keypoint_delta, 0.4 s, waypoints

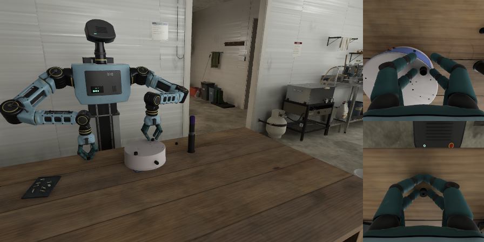R -498 543 1057, -4 100 8, 89 0 45, 0, tips 19 -6 130, 19 6 130, -19 14 131, -19 -15 131. L -157 448 1115, -6 99 11, 90 0 44, 26, tips 19 21 131, 19 -21 131, -19 -21 131, -19 21 131. Base. Camera 1320, 1 30 95, 100 -2 0

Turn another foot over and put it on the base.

R510496481482493534482493534t500503499i500493497m500492497r500508497 Lt500499500i500500500m500500500r500500500
